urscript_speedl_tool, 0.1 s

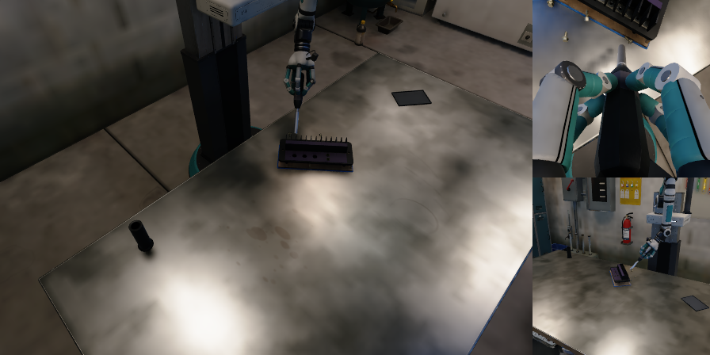R 117 825 1130, -7 74 -66, -87 29 41, 27, tips 0 -20 144, 20 -6 144, 13 17 145, -13 18 145, -21 -6 145. Base. Camera 973, -1 76 65, 100 1 0

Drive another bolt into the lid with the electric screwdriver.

speedl(in_tool([0.023, 0.004, 0.019, 0.00, 0.00, 0.00]), a=5)
rq_move(237)
set_thumb([0.000, 0.000, 0.000])
set_index([0.000, 0.000, 0.000])
set_middle([0.000, 0.000, 0.000])
set_ring([0.000, 0.000, 0.000])
set_little([0.000, 0.000, 0.000])
set_base([0.000, 0.000, 0.00])
